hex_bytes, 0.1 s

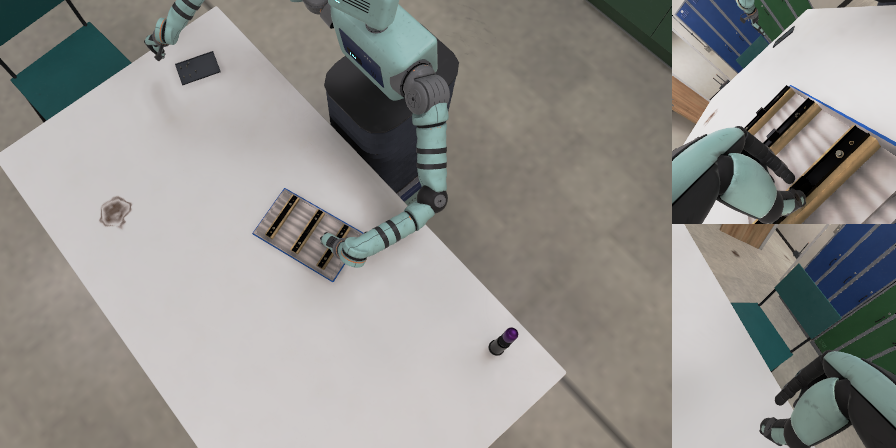R -716 1828 1327, 0 100 0, -85 0 53, 9, tips 13 24 104, 13 54 105, 5 37 62. L -96 1866 611, 0 100 7, 84 4 -54, 3, tips 12 -28 104, 13 -51 105, 6 -36 61. Base. Camera 1909, -4 94 34, 100 5 0

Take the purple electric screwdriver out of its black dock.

800800800800800800E508008008008008008008008008008017FC7E8800800800F44800800800800800800800800800800800800
